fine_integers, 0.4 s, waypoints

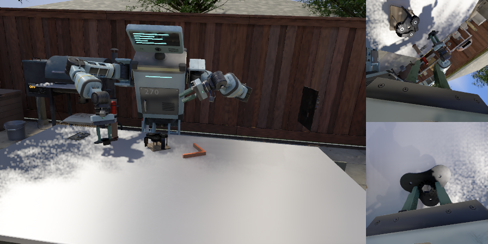R 539 -239 69, 15 11 -98, 56 -83 0, 42. L 469 163 288, 0 -87 -49, 57 -40 72, 34. Base. Camera 1736 172 522, -96 0 -28, -2 100 5
53890,-23909,6925,-29372,-8988,-2738,4202,46886,16336,28847,20044,6246,-3652,3393,0,0,0

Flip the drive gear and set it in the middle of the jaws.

52130,-19162,15811,-25370,-9218,-4081,3205,47960,9174,35785,15703,4303,-4030,3392,-4,11,0
